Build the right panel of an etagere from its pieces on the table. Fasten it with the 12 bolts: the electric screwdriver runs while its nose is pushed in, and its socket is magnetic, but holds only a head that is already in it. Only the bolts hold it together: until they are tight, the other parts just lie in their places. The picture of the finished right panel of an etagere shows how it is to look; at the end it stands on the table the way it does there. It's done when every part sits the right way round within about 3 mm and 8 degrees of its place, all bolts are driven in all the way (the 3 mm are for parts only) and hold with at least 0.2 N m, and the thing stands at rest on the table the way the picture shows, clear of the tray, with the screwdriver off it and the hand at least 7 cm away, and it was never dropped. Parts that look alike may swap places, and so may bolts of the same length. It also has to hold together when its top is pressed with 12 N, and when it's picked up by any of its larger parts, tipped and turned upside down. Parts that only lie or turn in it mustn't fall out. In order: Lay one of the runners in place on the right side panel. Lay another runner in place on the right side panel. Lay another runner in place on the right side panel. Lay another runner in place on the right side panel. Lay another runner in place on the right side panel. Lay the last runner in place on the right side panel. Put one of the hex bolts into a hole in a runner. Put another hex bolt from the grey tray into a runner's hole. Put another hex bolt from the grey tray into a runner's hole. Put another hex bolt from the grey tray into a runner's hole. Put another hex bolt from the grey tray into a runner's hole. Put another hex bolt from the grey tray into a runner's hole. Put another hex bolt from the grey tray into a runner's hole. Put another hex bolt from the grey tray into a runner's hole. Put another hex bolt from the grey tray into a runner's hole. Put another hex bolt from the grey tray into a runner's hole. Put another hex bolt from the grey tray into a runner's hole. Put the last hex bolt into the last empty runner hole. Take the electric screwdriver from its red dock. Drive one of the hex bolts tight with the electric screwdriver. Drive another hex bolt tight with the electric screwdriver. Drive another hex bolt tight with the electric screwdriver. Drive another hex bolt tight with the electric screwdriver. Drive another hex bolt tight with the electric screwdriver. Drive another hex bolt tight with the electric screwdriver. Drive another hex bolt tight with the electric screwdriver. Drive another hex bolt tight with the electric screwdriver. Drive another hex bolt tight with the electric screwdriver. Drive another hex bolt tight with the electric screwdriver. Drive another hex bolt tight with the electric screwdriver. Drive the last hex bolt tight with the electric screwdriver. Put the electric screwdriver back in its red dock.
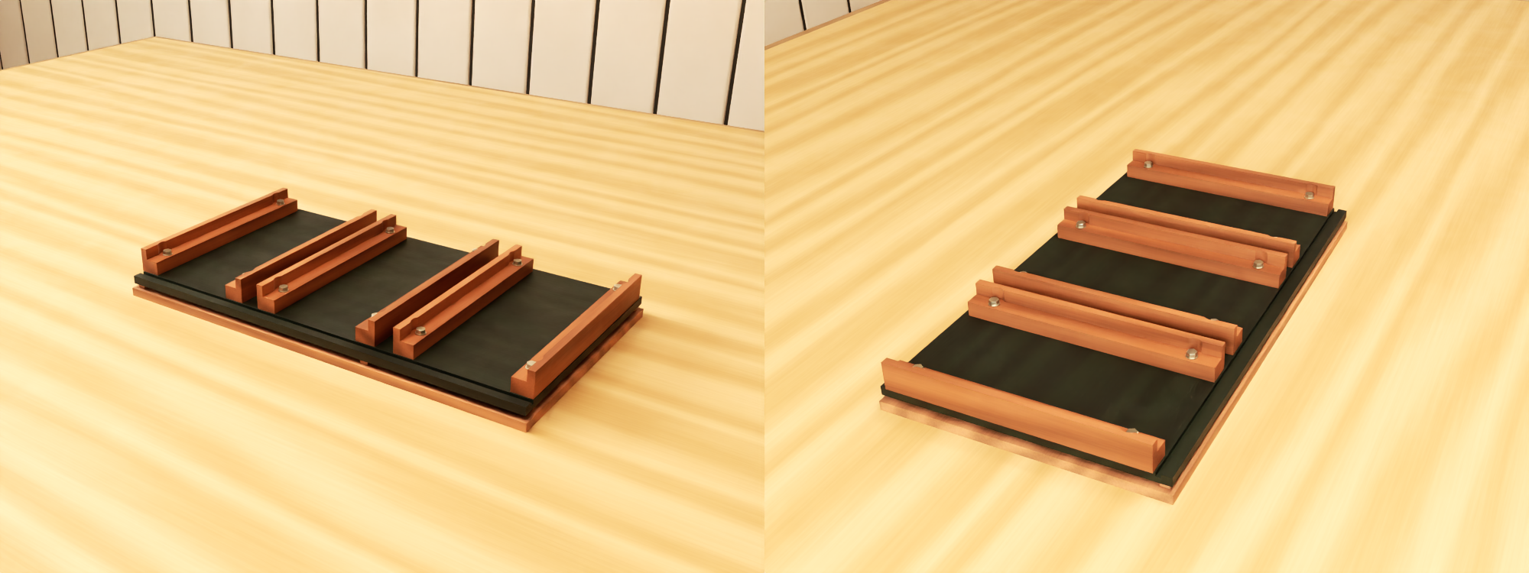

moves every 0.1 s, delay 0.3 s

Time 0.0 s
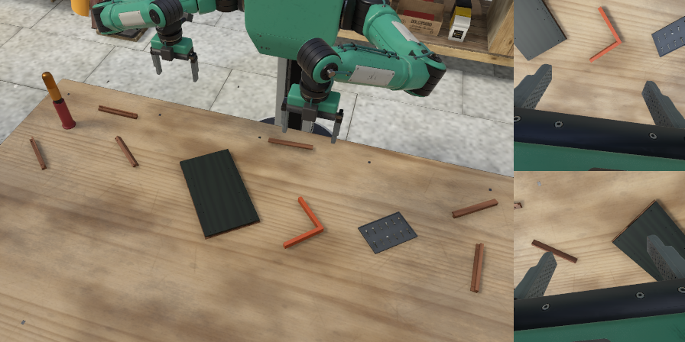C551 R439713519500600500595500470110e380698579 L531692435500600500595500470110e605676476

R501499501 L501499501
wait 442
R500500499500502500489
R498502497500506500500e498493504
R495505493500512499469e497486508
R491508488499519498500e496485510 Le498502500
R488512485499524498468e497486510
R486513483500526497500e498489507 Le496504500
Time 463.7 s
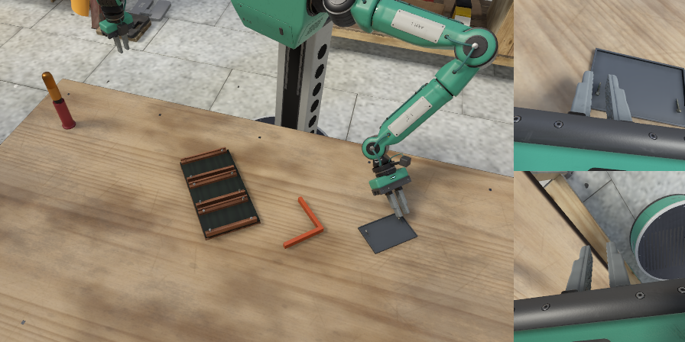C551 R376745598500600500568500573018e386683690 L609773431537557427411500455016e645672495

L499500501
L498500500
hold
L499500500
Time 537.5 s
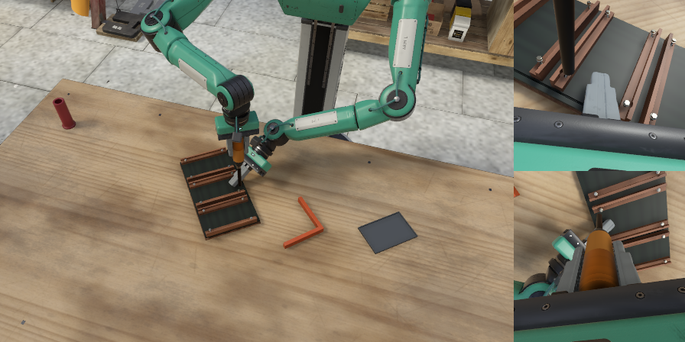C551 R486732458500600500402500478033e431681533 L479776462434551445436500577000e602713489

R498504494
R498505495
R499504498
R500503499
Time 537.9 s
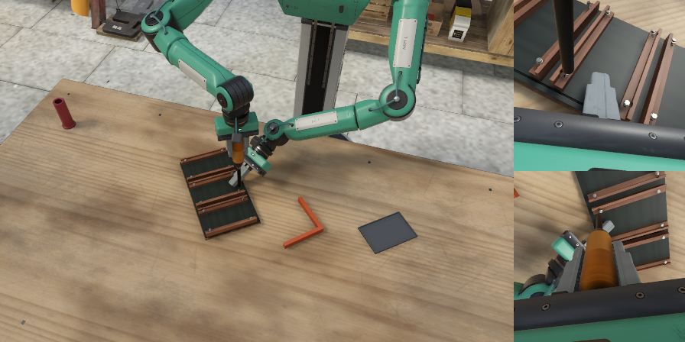C551 R486733457500600500402500478033e431681533 L479776462434551445436500577000e602713489

R500502500
R501502500
R501502500
R502501500
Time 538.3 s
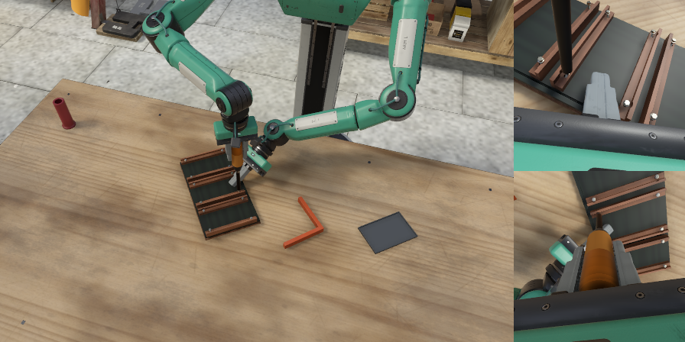C551 R485735456500600500402500478033e432682532 L479776462434551445436500577000e602713489

R502501500
hold
hold
hold
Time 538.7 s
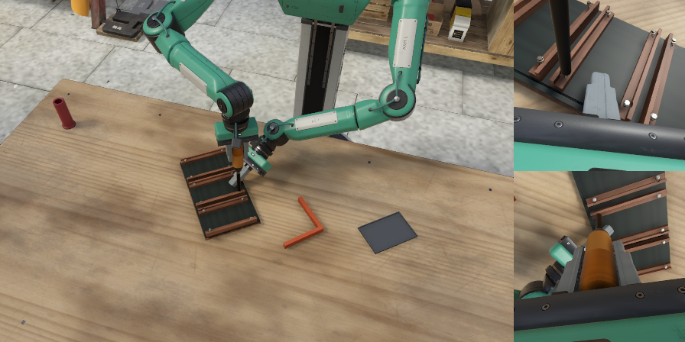C551 R486736455500600499402500478033e432682532 L479776462434551445436500577000e602713489

hold
hold
hold
R501499500
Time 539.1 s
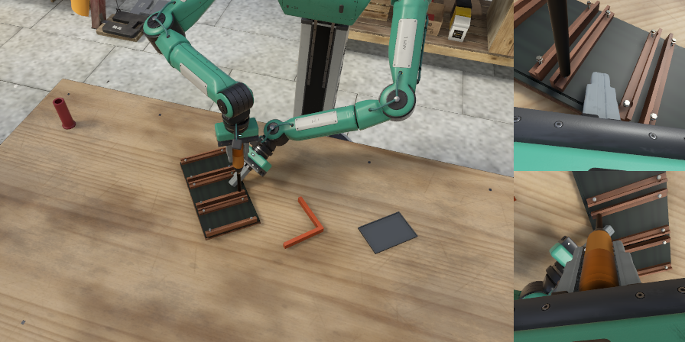C551 R486736455500600500402500478033e433683532 L479776462434551445436500577000e602713489

hold
R501500500
hold
R500502500
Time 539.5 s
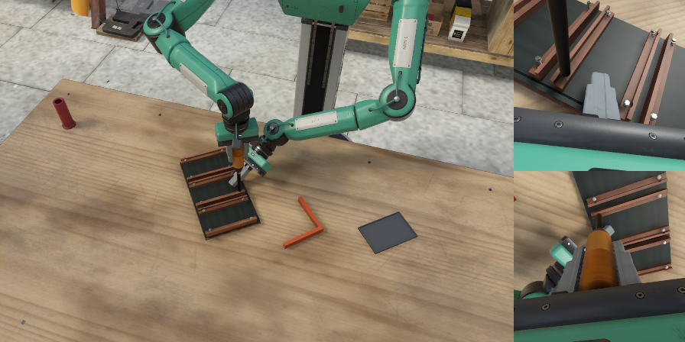C551 R486736455500600500402500478033e433683532 L479776462434551445436500577000e602713489

R500504500
R500505500
hold
R500505500
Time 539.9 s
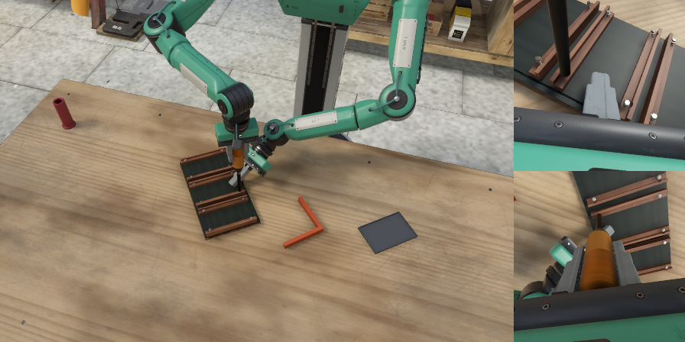C551 R486736455500600500402500478033e433683532 L479776462434551445436500577000e602713489

hold
R501505500
R501505500
hold
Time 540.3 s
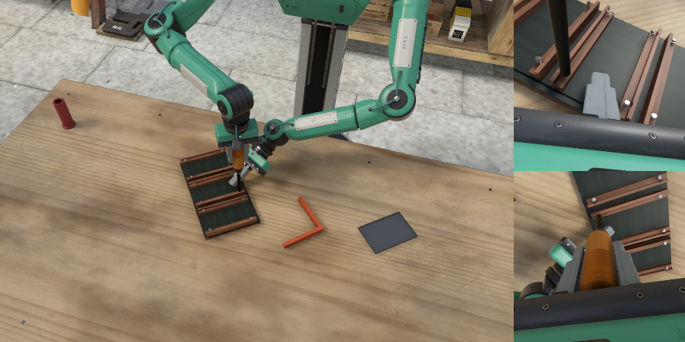C551 R486737455500600500402500478033e433683532 L479776462434551445436500577000e602713489

hold
hold
hold
hold
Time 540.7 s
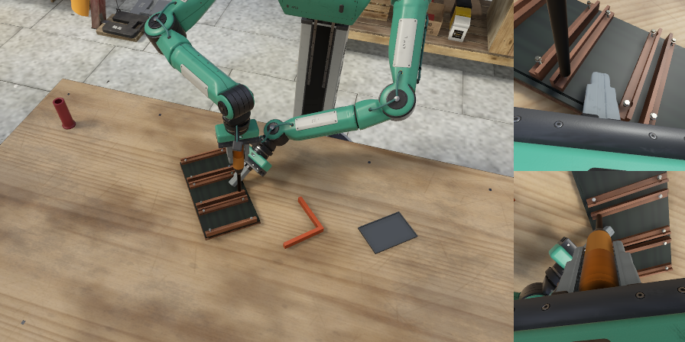C551 R486738455500600500402500478033e433683531 L479776462434551445436500577000e602713489

hold
hold
R500505500
hold
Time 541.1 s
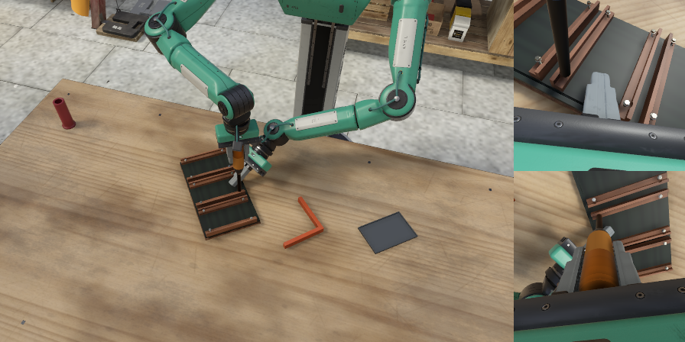C551 R486738455500600500402500478033e433683531 L479776462434551445436500577000e602713489

hold
hold
hold
hold
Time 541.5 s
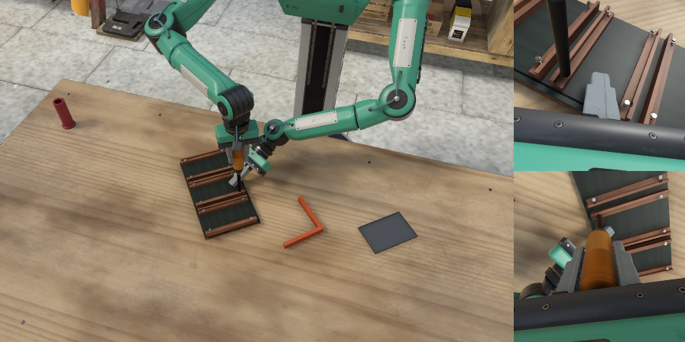C551 R486738455500600500402500478033e433683531 L479776462434551445436500577000e602713489

hold
hold
hold
hold
